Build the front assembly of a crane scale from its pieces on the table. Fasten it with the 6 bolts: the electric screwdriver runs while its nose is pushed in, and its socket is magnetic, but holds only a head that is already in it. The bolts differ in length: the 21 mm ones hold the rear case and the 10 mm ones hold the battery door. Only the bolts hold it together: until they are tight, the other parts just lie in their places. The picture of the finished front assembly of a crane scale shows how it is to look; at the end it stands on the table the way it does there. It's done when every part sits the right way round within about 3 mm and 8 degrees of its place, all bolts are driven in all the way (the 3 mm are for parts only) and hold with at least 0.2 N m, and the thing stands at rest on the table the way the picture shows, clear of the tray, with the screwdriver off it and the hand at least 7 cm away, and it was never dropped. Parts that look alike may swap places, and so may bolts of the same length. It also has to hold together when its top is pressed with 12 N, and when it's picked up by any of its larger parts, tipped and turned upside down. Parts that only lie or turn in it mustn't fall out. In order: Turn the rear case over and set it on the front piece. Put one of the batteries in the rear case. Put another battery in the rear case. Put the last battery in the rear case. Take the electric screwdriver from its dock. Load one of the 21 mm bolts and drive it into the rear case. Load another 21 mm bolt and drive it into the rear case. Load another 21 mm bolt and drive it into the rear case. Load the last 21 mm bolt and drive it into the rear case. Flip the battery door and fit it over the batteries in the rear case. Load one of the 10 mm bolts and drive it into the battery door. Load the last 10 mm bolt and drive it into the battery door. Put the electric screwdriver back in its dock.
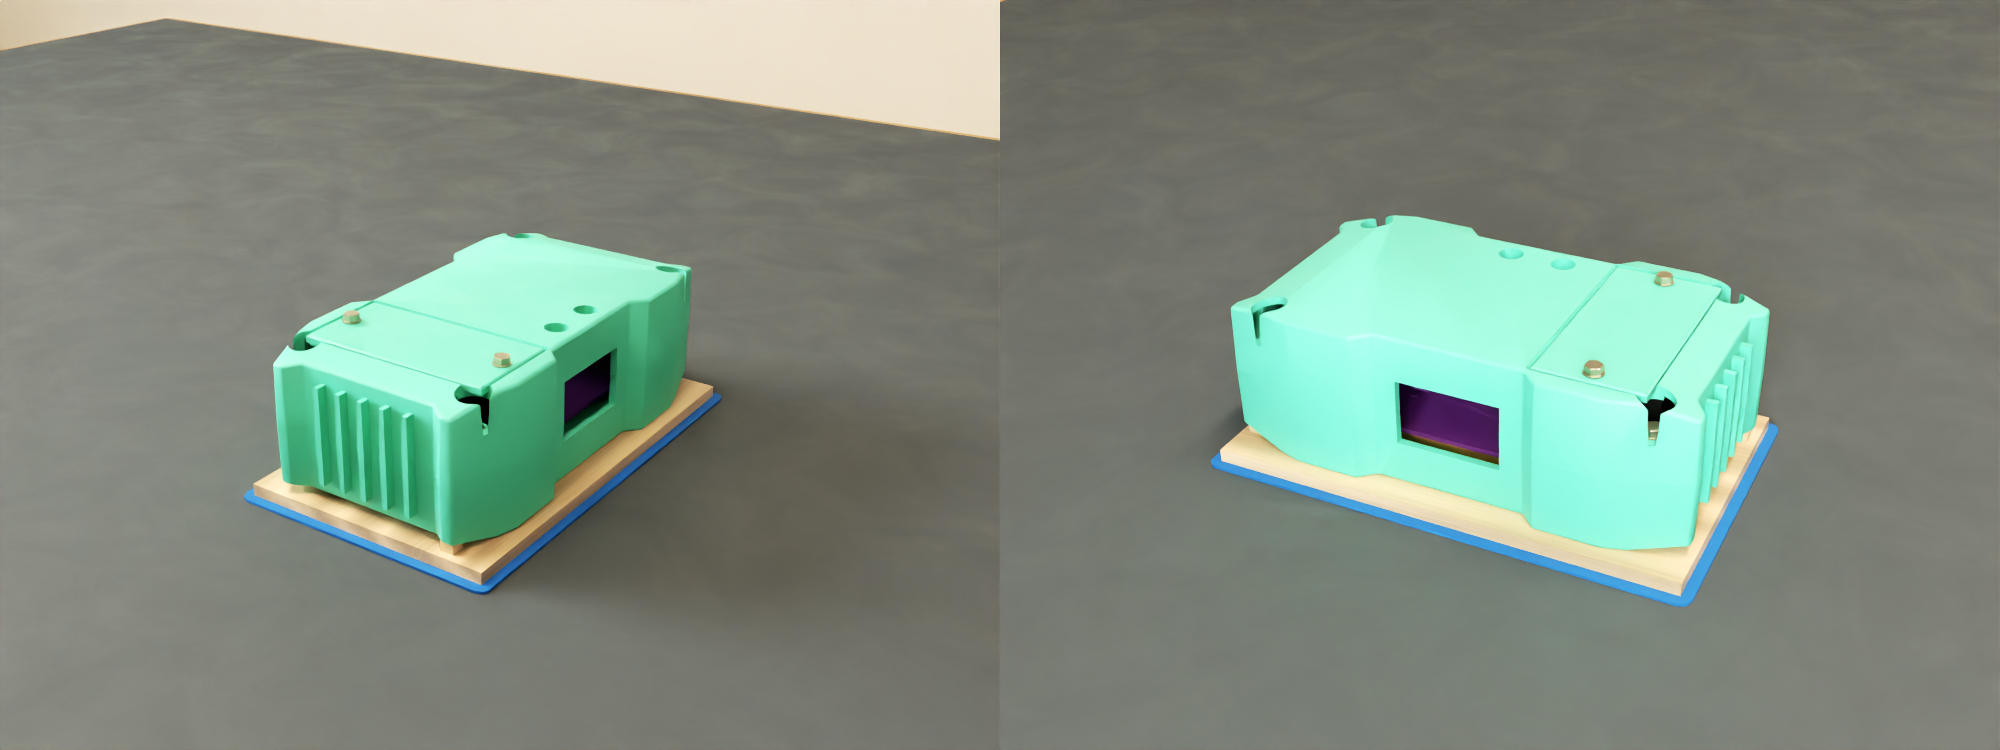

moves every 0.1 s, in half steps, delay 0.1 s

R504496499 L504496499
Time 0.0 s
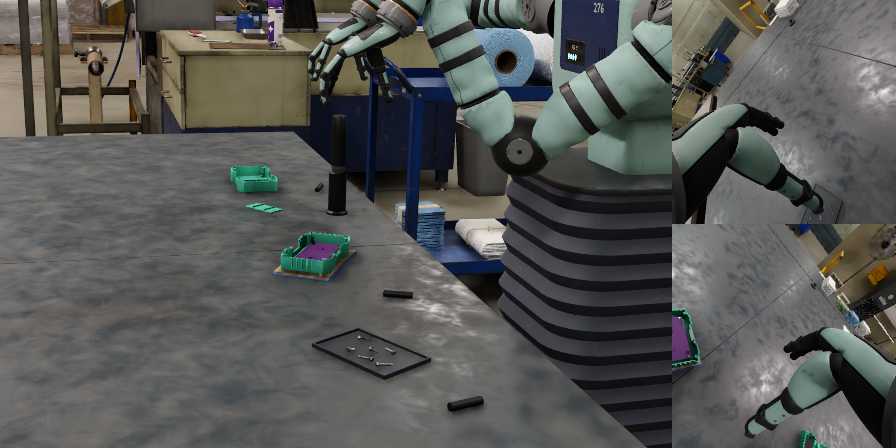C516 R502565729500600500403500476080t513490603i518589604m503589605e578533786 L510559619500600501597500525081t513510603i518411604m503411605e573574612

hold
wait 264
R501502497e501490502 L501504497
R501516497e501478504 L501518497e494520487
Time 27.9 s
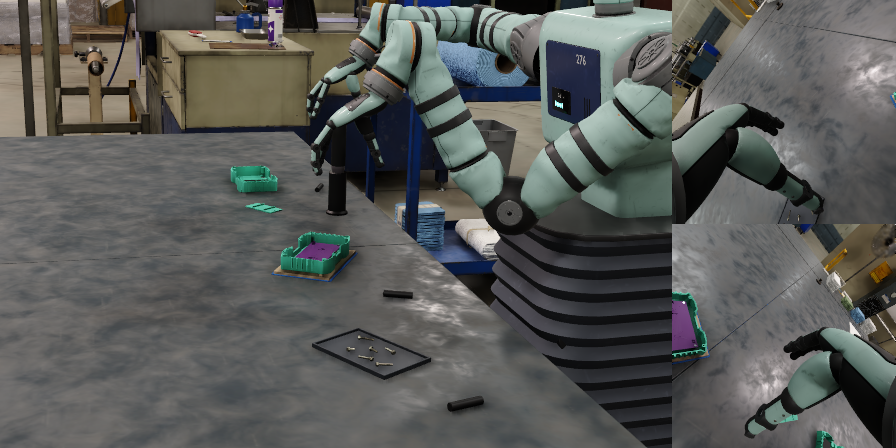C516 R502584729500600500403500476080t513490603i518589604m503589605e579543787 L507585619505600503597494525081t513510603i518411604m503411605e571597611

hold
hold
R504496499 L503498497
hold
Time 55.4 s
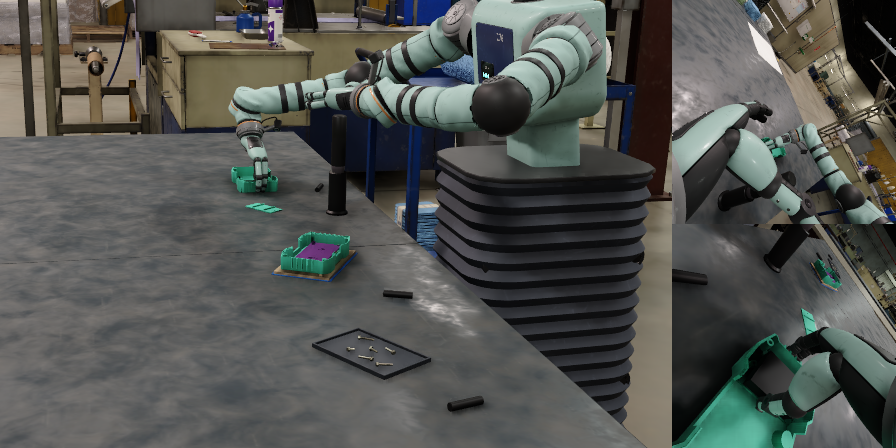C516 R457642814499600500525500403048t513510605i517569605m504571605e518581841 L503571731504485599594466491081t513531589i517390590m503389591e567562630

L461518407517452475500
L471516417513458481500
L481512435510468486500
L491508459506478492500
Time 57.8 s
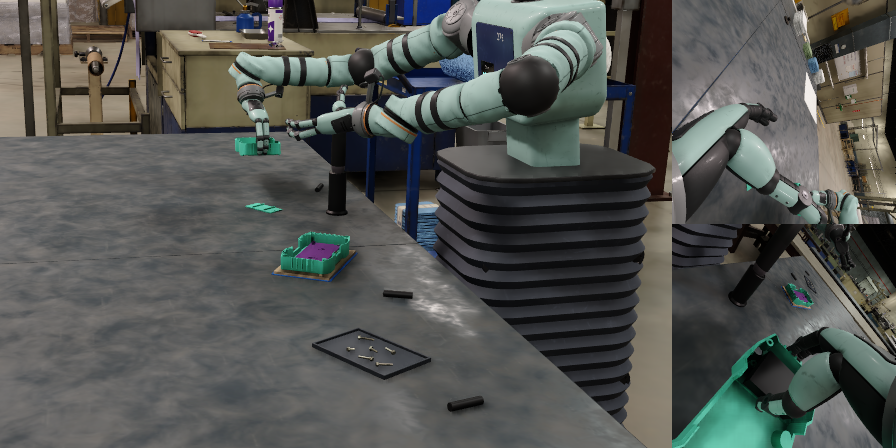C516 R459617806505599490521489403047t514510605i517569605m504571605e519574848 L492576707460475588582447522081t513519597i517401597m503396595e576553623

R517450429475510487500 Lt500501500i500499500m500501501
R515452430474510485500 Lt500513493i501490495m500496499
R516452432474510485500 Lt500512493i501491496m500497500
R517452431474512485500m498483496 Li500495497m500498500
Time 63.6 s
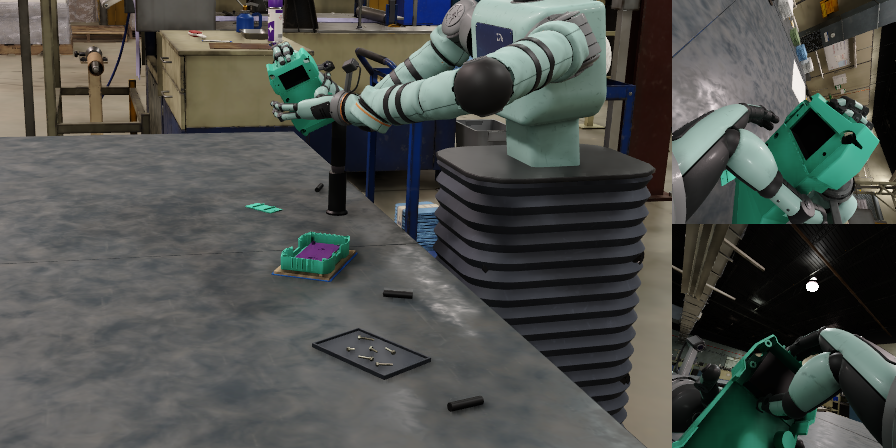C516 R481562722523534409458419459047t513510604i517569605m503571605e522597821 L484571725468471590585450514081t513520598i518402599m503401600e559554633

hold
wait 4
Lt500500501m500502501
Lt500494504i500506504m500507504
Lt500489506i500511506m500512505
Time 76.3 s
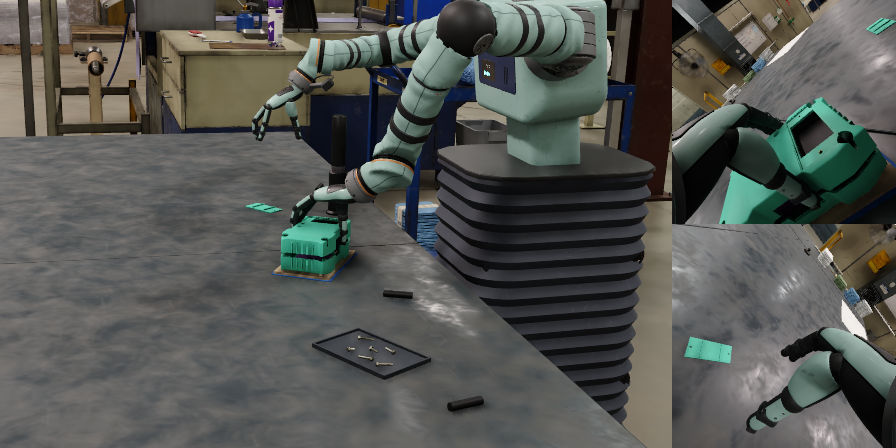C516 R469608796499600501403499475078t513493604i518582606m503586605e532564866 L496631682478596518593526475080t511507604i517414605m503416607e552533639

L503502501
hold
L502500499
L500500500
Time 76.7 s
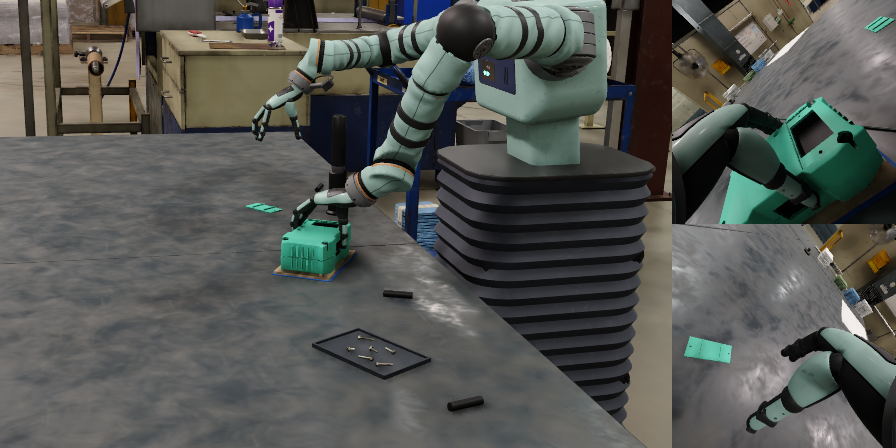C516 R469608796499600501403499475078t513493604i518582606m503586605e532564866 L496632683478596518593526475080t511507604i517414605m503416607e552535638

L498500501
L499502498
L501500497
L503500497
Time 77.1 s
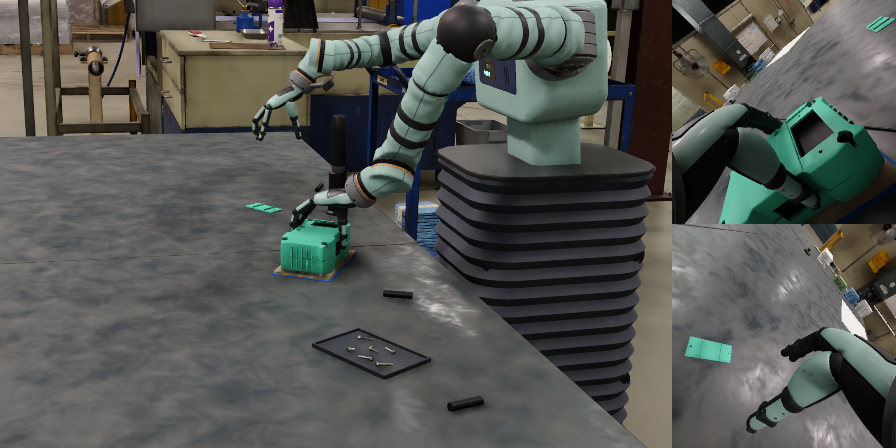C516 R469608796499600501403499475078t513493604i518582606m503586605e532564866 L496632683477596518593527475080t512507604i517414605m504415607e552535638

hold
Lm500512500
L506500498
hold
L504500501
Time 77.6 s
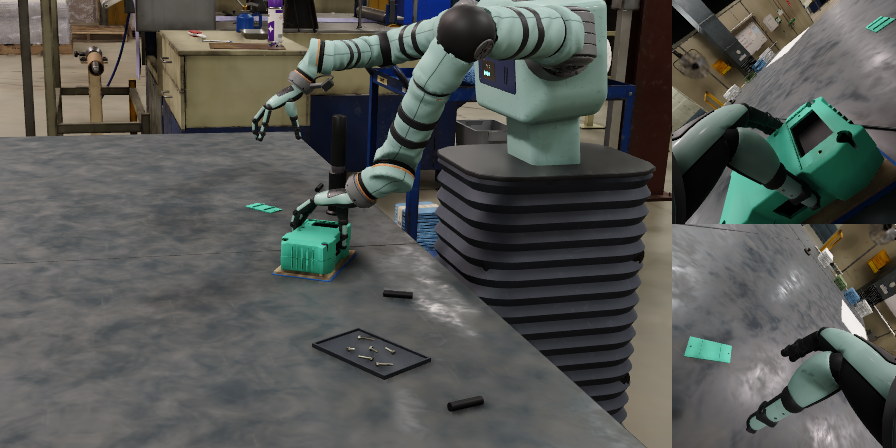C516 R469608796499600501403499475078t513493604i518582606m503586605e532564866 L496632682477596518593527475080t511507604i517414605m503415607e552535638

L505500503t501483503
L505500503
L503500503
hold
L501500504
hold
L501498502
L500498500
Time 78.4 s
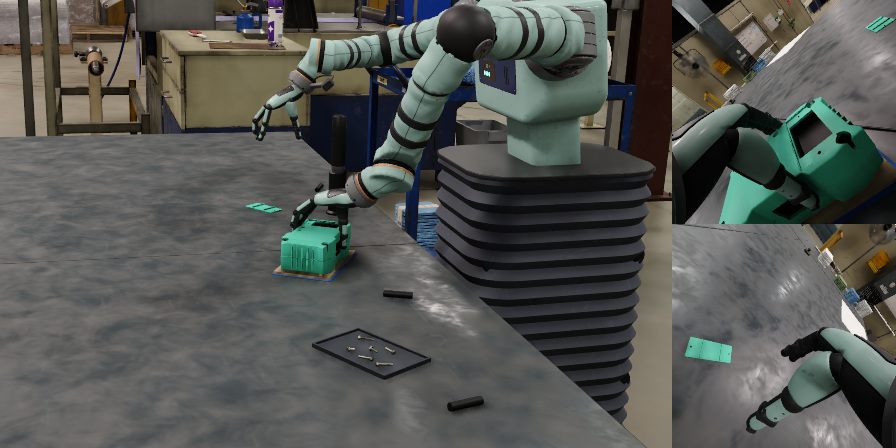C516 R469608796499600501403499475078t513493604i518582606m503586605e532564866 L496632683478596518593527475080t511507604i517414605m503416607e552535639

L502500499
hold
hold
hold
hold
hold
hold
hold
Li500516503
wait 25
Lm501512500
hold
hold
hold
L504498501500500500500
hold
hold
hold
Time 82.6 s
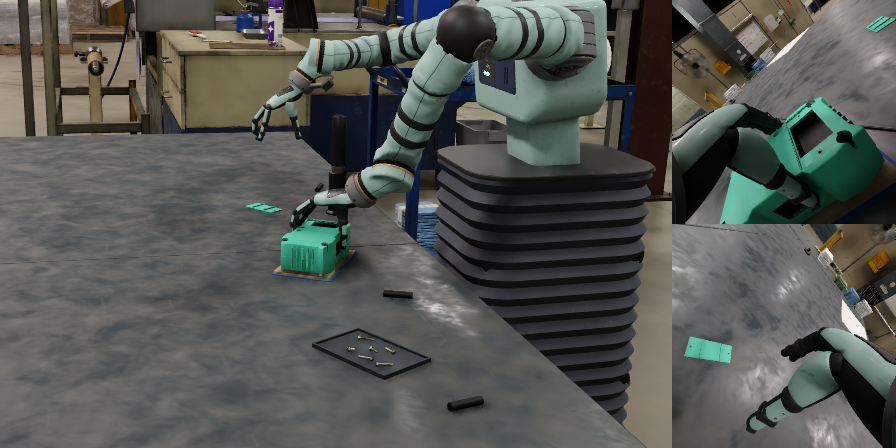C516 R469608796499600501403499475078t513493604i518582606m503586605e532564866 L496632683477596518593527475080t511507604i517414605m503416607e552535638

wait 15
Li499517503
hold
hold
hold
hold
Lt500491502i500508502m501506500
Lt499500500i500501500m500501500
Lt500501500i500499500m500499500
Lt500501500i500499500m500499500
L502498499t501501500i500499500m500499500
Lt501502500i500499500m500498499
Lt501503499i500498499m500497498
Li500498499
Lm500499500
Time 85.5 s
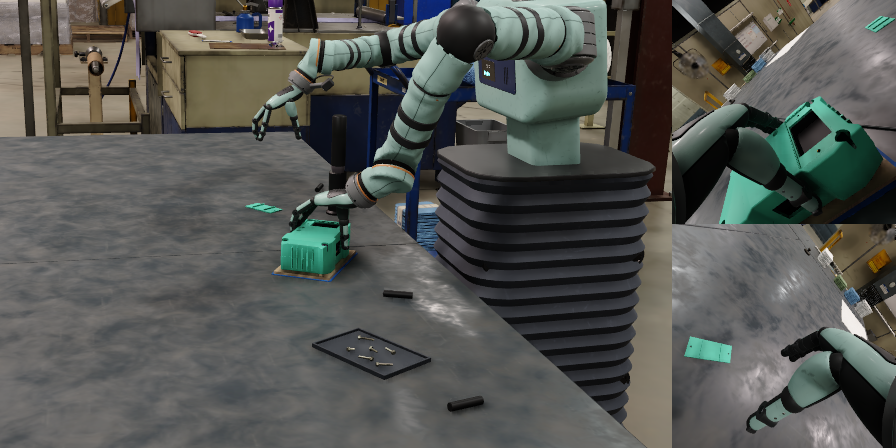C516 R469608796499600501403499475078t513493604i518582606m503586605e532564866 L496633683478596518593526475081t512511603i517410604m503411605e552535638

Li500497498m500502501
Lt500504497i500494495m500497499
Lt500506496i500489492m500493496
Li501493495
Li501497498m501495497
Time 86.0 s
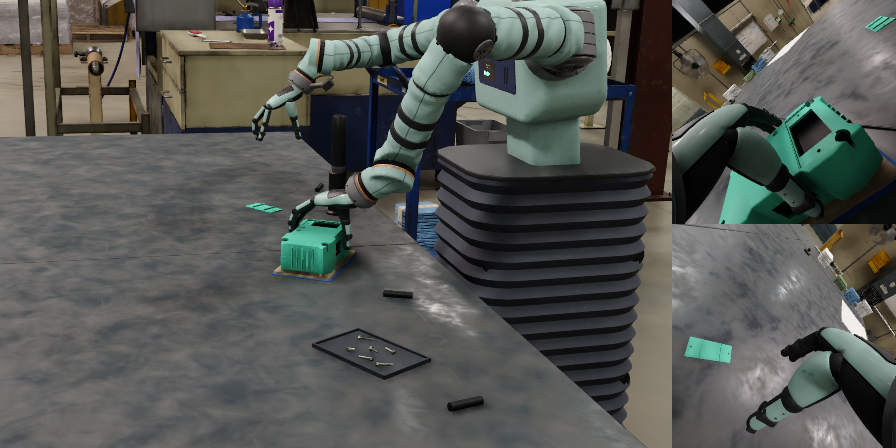C516 R469608796499600501403499475078t513493604i518582606m503586605e532564866 L496633683478596518593526475081t512515601i517405600m503407604e552535638

Li500501502
hold
L502490499i500501501
L500480500t501500500
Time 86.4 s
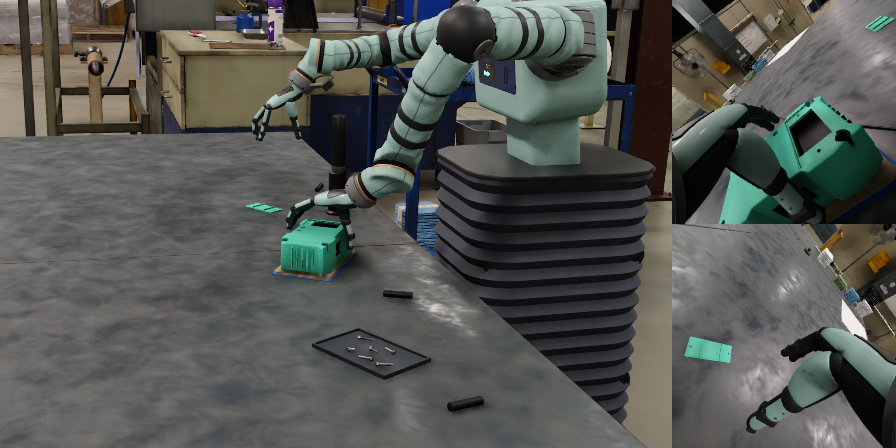C516 R469608796499600501403499475078t513493604i518582606m503586605e532564866 L496633683478596518593526475081t512518599i518402599m504403601e552535638

L501468502
L503456501
L503456501
L503464501
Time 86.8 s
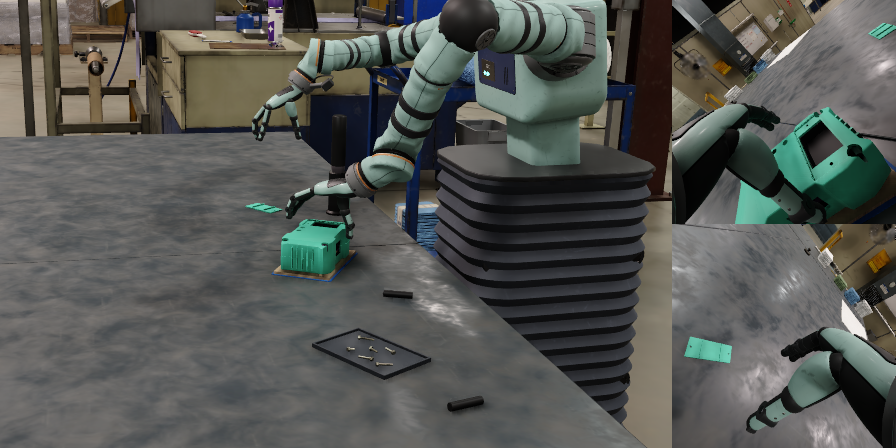C516 R469608796499600501403499475078t513493604i518582606m503586605e532564866 L496626683477596518593527475081t513518599i518403600m504402601e554530638

L503476501
L502488499
hold
hold
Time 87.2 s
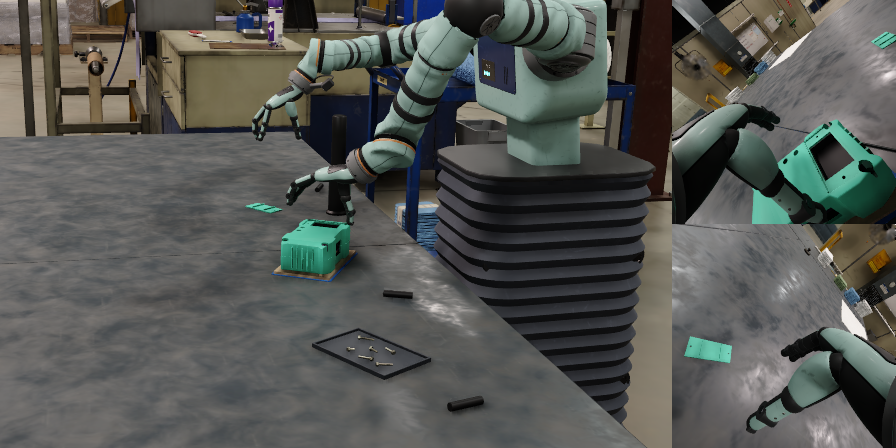C516 R469608796499600501403499475078t513493604i518582606m503586605e532564866 L496621683478596518593526475081t513518599i518403600m504402601e555525638

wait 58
Ri500504499
Rt500498500i501505499m501501500
Rt500497499i502506498m501503500
Rt500497499m502504500
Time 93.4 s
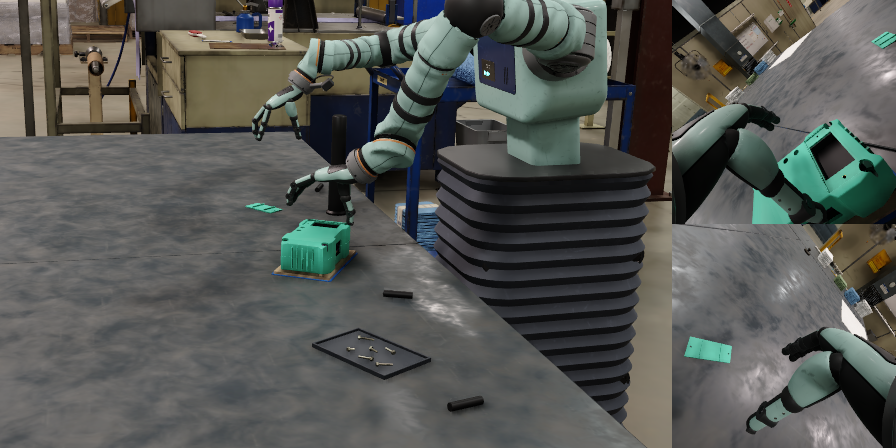C516 R469608796499600501403499475080t513492604i518585606m504586605e532564866 L496621683478596518593526475081t513518599i518403600m504402601e555525638

Ri501504499
hold
hold
hold
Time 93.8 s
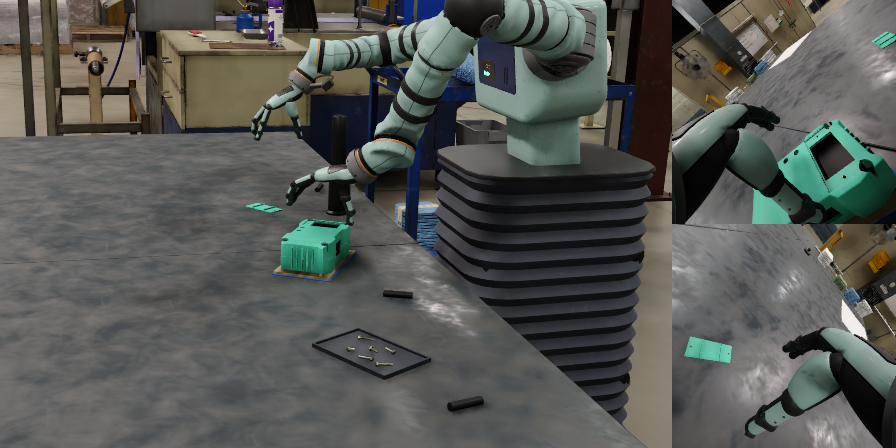C516 R469608796499600501403499475080t512490603i520589604m505589605e532564866 L496621683478596518593526475081t513518599i518403600m504402601e555525638

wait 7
L508494491499504498500
L517492480497508497500
L529488465494514496500
L538486450493520492500
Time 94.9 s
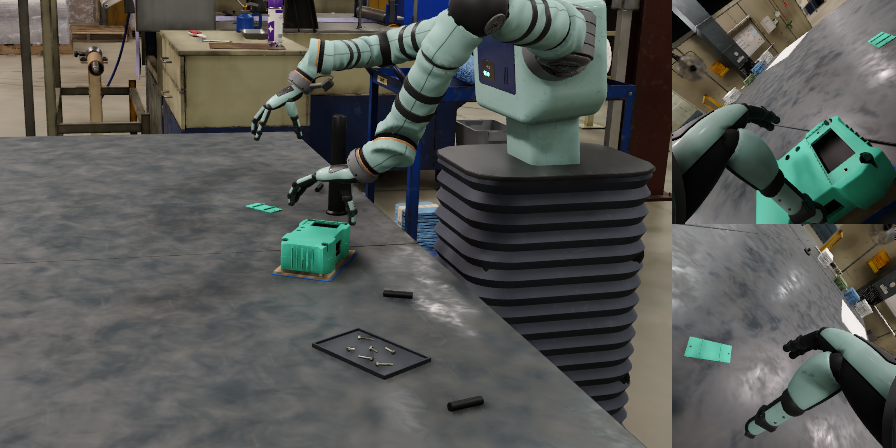C516 R469608796499600500403499475080t512490603i520589604m506590605e532564866 L497621681479596518593525472081t513518599i518403600m504402601e557524636

L547484438492526488500
L553482430490530489500
L557480424486532488500e619542440
Rt500502501i500497501m500497500 L558478420484530489500
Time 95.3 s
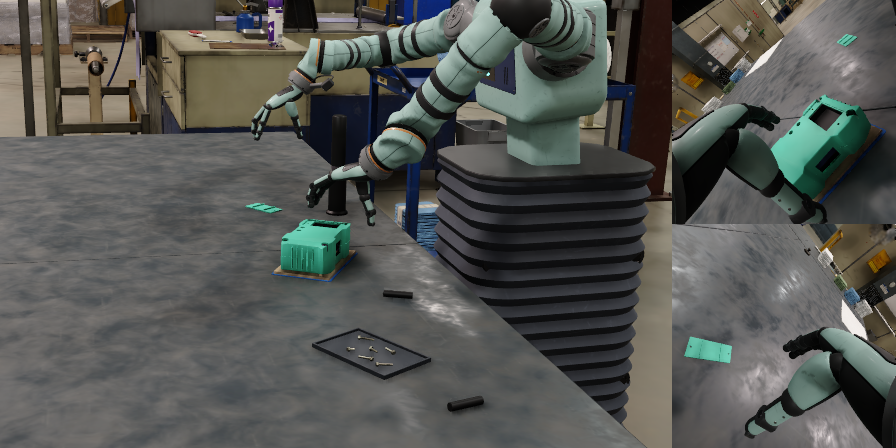C516 R469608796499600500403499475080t512490603i520589604m506590605e532564866 L507618668489598515587516454081t513518599i518403600m504402601e574525625

R505504509500502500500 L554478428486530490500
R509510520500506500500t500504501m500499500 L546476436487528494500
R517522532500512500500t500505501i500495500m500495500 L538482454490522495500e530494496
R523532543500516500500t500505501i500494500m500494500 L526488470494516496500
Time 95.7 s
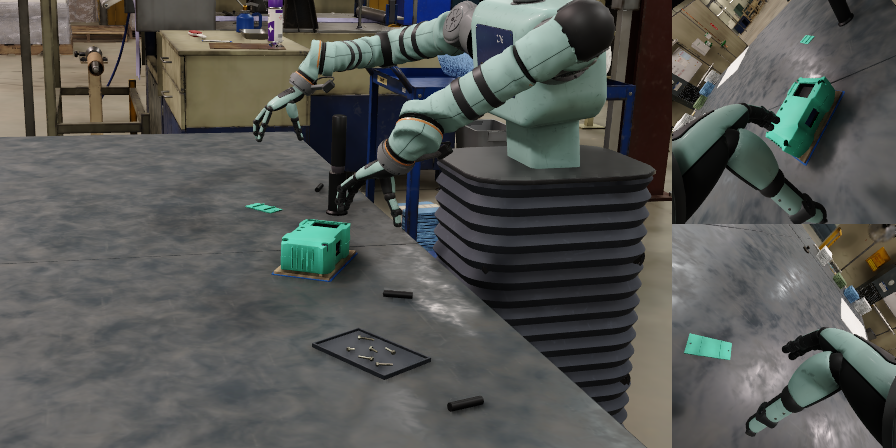C516 R470610798499600501403500477080t512492604i520587605m505587605e533565867 L519614652498600504575504434081t513518599i518403600m504402601e595530619

R527538550500518500500t500510500i501490500m500489500 L514492485497508497500
R530538553500518500500t500510500i501495500m500495500
R529536551500518500500i500492500m500492500 L502496499
R529538551500518500500t500506499m500494500 L502498499
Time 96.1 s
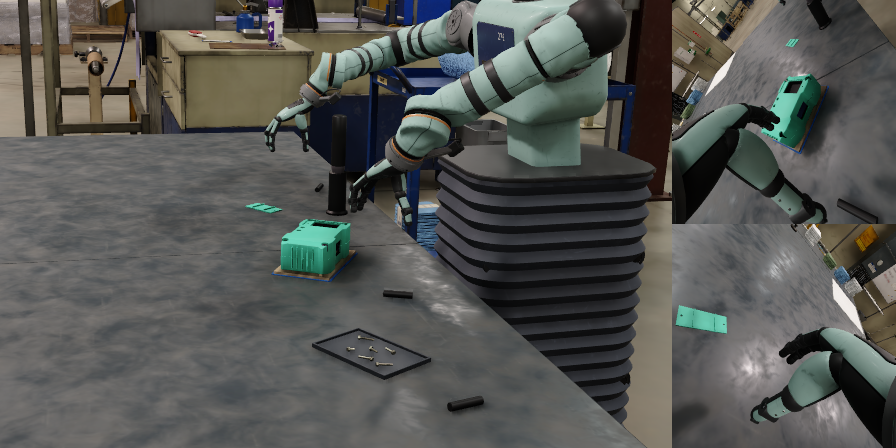C516 R475618808499600500400499490062t512503606i520577605m505578605e541564872 L522612647500600501570501429081t513518599i518403600m504402601e597529619

R530540553500520500500t500510500i500490500m500490500
R529544556500520500500t500511500i500489500m500488500
R531544557500520500500t500502500i500496500m500494500
R534540558502520499500t501512498i499494499m500494498
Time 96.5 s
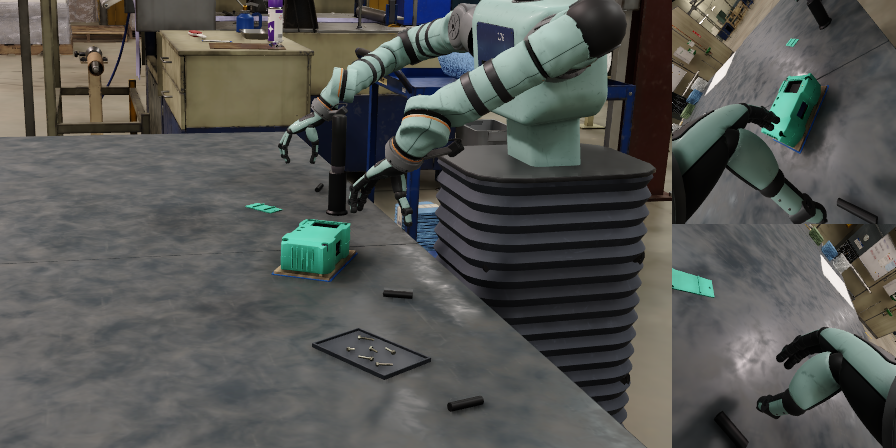C516 R481627820499600500400499505042t512512605i520566605m505567606e550563877 L522613647500600501570501429081t513518599i518403600m504402601e597529619

R528530548502518499500t502527492i499486497m500487496
R521520531500512500500t504539484i498479494m499481493
R512510517500506500500t500493502i501502501m500501502
Rt498480506
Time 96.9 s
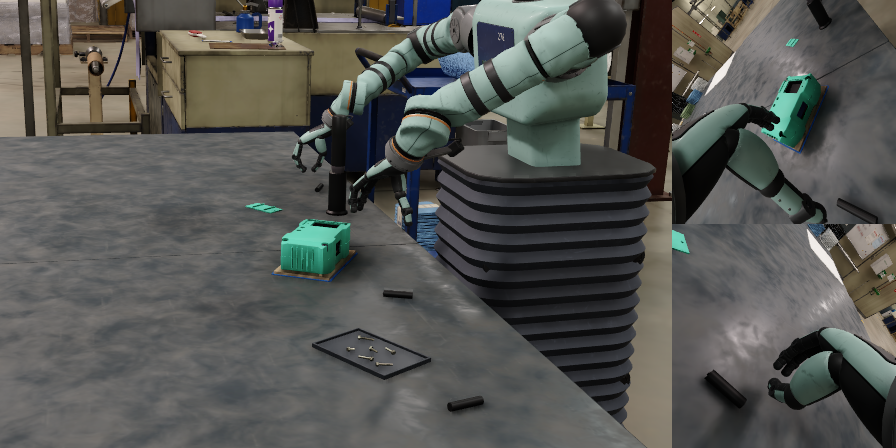C516 R487635830500600500402500517001t514538598i519551603m505553601e556563879 L522613647500600501570501429081t513518599i518403600m504402601e597529619

hold
hold
Rm500501500
hold
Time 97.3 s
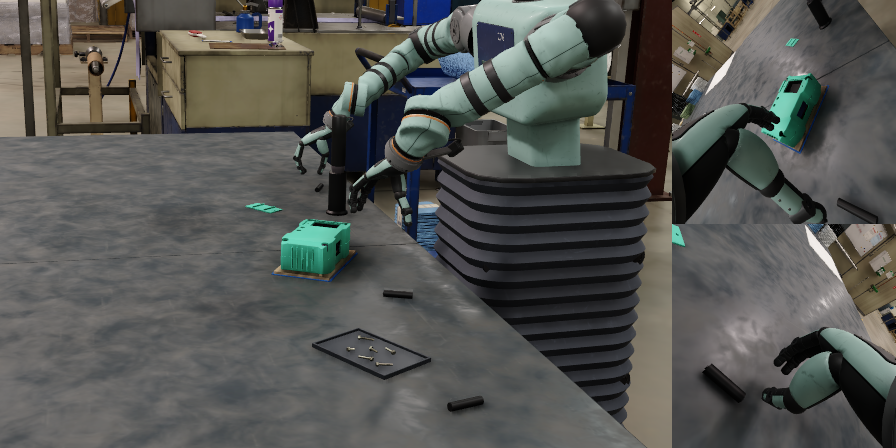C516 R487635831500600500402500519029t512519604i520561605m505560606e557563879 L522613647500600501570501429081t513518599i518403600m504402601e597529619

hold
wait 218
R504498492
R510498478
R514498460
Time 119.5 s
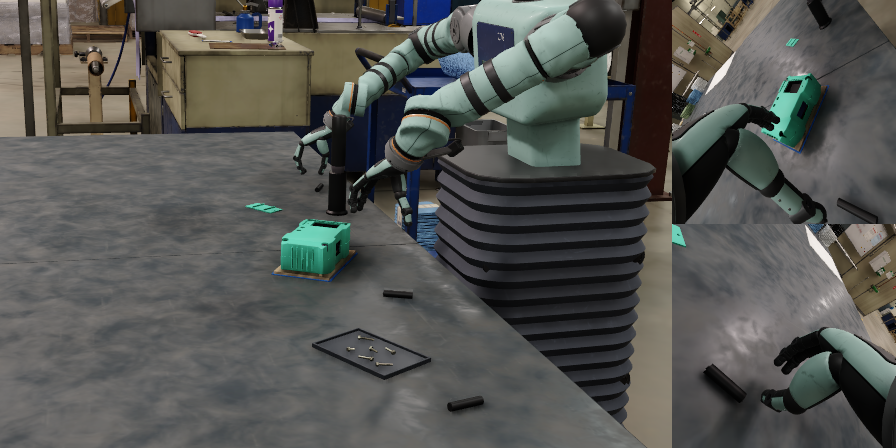C516 R488635830500600500402500518030t512518604i520561605m505561605e556563879 L522613647500600501570501429081t513518599i518403600m504402601e597529619

R518500446
R517510450
R512524467
R507528483
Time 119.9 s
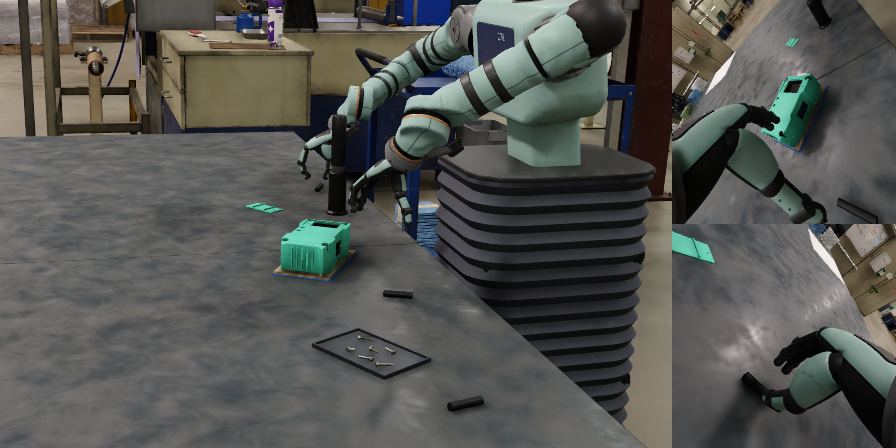C516 R491637820500600500402500519030t512518604i520561605m505561605e555572876 L522613647500600501570501429081t513518599i518403600m504402601e597529619

R504526494
R504516499
R502506499
hold
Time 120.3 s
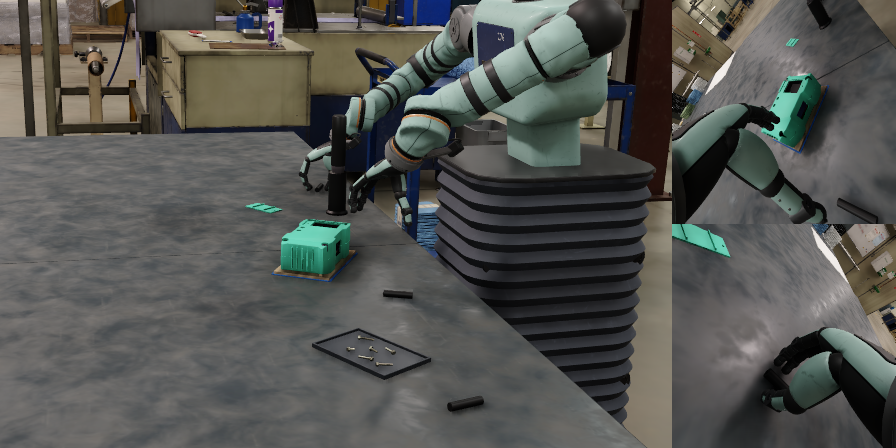C516 R492642818500600500402500518030t512518604i520561605m505561605e556578874 L522613647500600501570501429081t513518599i518403600m504402601e597529619

hold
Rt501500500
R503500501
hold
hold
Rt501500501
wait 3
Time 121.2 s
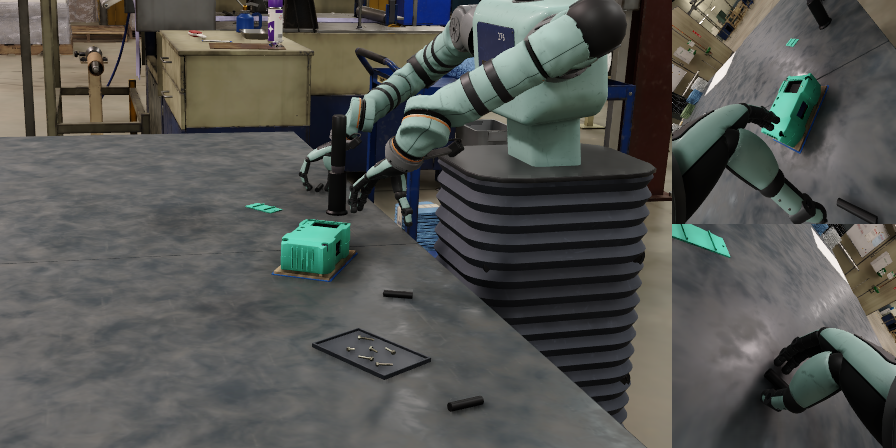C516 R492642818500600500402500518030t513518605i520561605m505561605e556578874 L522613647500600501570501429081t513518599i518403600m504402601e597529619

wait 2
Rt500504500i500497500m500497500
Rt500506500i500495500m500495500
Rt500507500i500495500m500495500
Rt500507499i500495500m500495500
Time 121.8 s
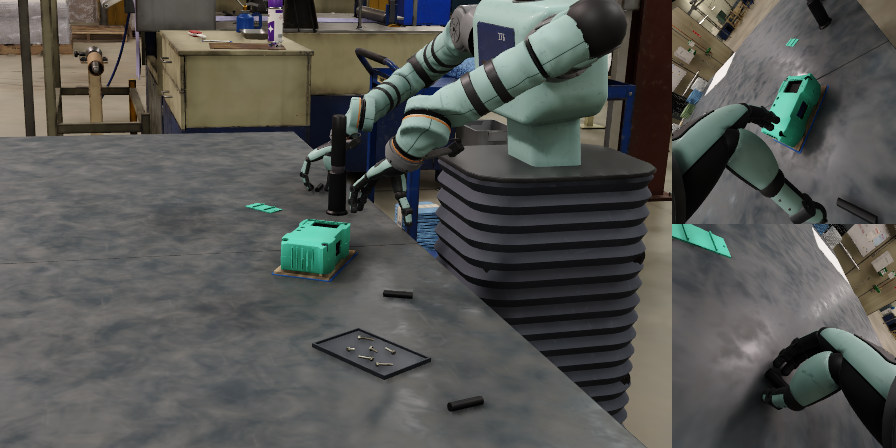C516 R492642818500600500402500518025t512520605i520557605m505557605e556578874 L523613647500600501570501429081t513518599i518403600m504402601e597529619

Rt500509499i500495500m500495500
Ri500494500m500495500
Ri500494500m500495500
R499502503t501509499i500494500m500495500
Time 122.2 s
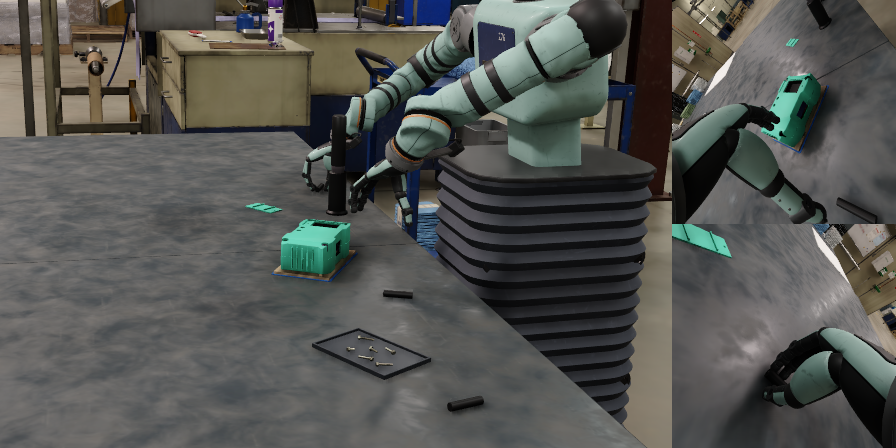C516 R492642818500600500402500518016t512522605i520551606m505551605e556578874 L523613647500600501570501429081t513518599i518403600m504402601e597529619

Rt501509499i500494500m500495500
Rt501510499i500494500m500495500
Rt501510499i500495500m500494500
Rt501509498i499497499m500499499
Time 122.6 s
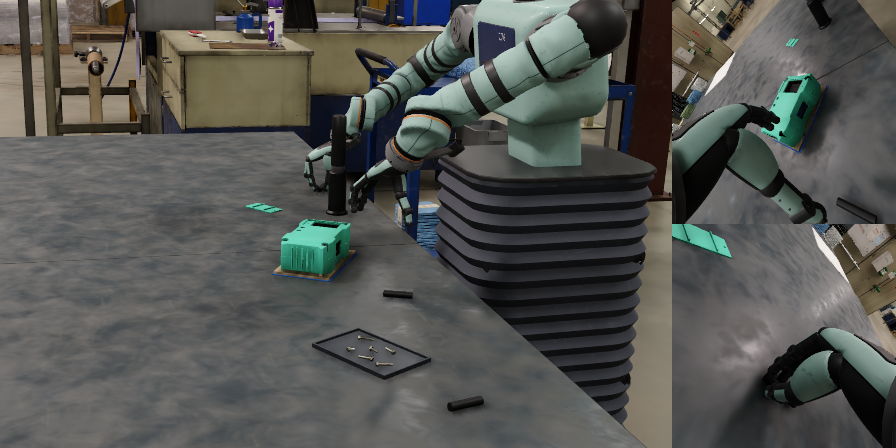C516 R492642818500600500402500518009t512524606i521545606m505546606e556578874 L523613647500600501570501429081t513518599i518403600m504402601e597529619

Rt501513496i498496498m500498498
Rt502517495i498496498m500497497
Rt502517495i499497498
Ri499497498
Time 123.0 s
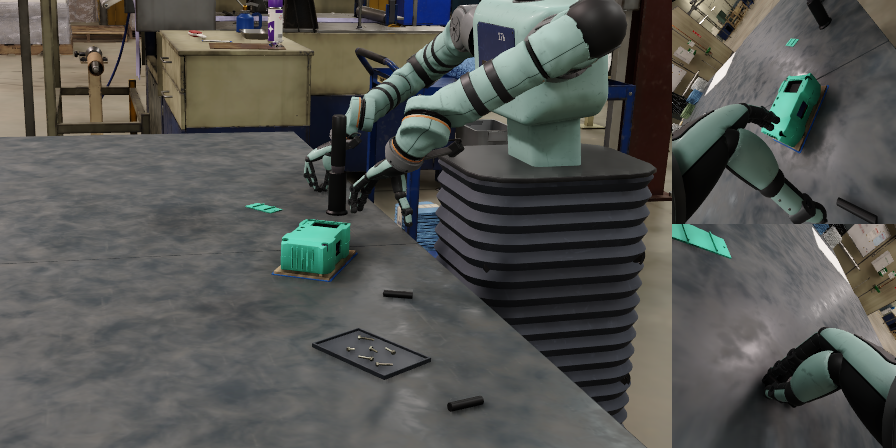C516 R492642818500600500402500518007t512525606i520543606m506545605e556578874 L522613647500600501570501429081t513518599i518403600m504402601e597529619

Ri499497498
Ri499497498
Ri499497498
Ri499496498
Ri499496498
Ri500497498
Ri500497498
Ri499497498
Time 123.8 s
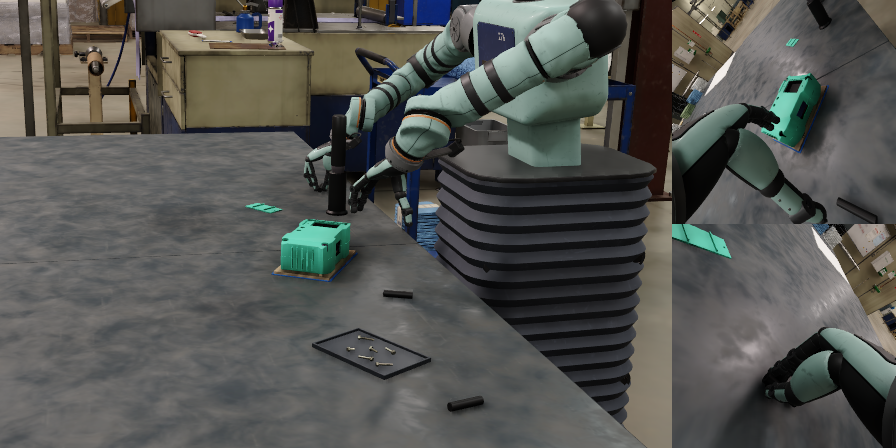C516 R492642818500600500402500518006t512525606i520543606m506545605e556578874 L522613647500600501570501429081t513518599i518403600m504402601e597529619

Ri499497498
R501492504t502515496i499498498
R499474503t502514496i500498498m499498499
R501450502t503512497e487468511
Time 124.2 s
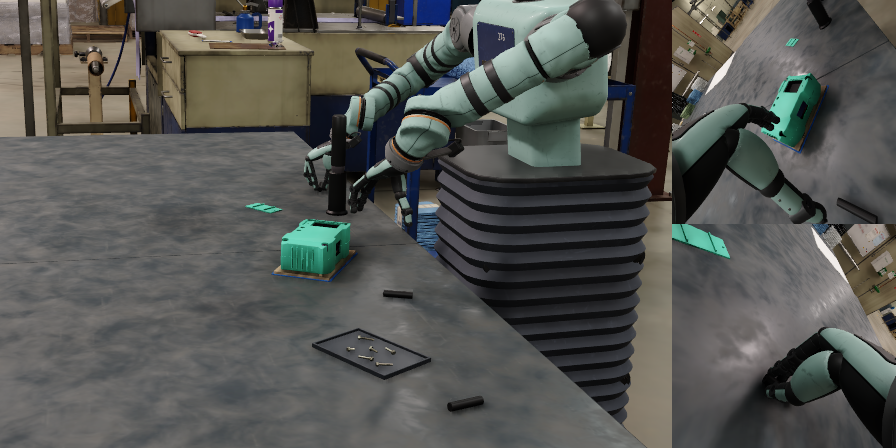C516 R492641818500600500402500519006t511525605i520543606m506546605e556577874 L522613647500600501570501429081t513518599i518403600m504402601e597529619

R501430502i500499499
R502430499i499499499
R502442499t504511497i499499499
R502464499i500499499
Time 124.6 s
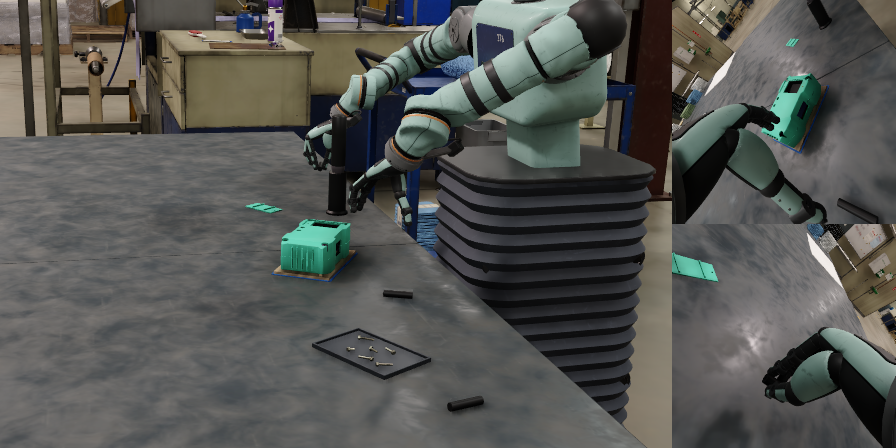C516 R492628818500600500402499518006t511526605i520544606m505546605e553569877 L522613647500600501570501429081t513518599i518403600m504402601e597529619

Ri500499499m500498499
R501496502t503510497i500498498
Ri499498498
Ri499498499m500497499
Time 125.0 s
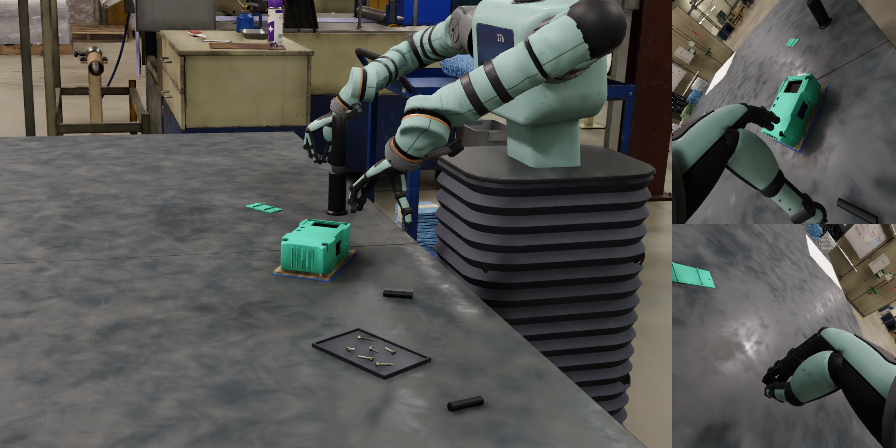C516 R492625818500600500402500518007t512526605i520544606m505546605e553566877 L522613647500600501570501429081t513518599i518403600m504402601e597530619

hold
Ri500498499
Ri500498499
Ri500498499
